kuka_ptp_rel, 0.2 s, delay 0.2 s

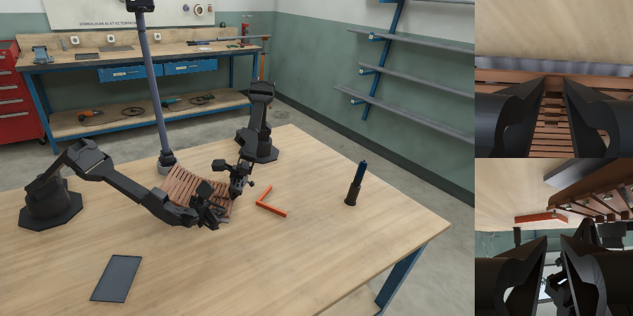R joints 42 49 67 79 52 -105, 425 74 74, -16 91 -39, -99 -17 0, 13. L joints 41 21 97 16 63 -96, 351 150 50, -16 -19 -97, 77 -64 0, 17. Camera 1048 -253 751, -72 43 -54, 49 87 4

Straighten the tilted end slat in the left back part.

L: GRIP(31.8)
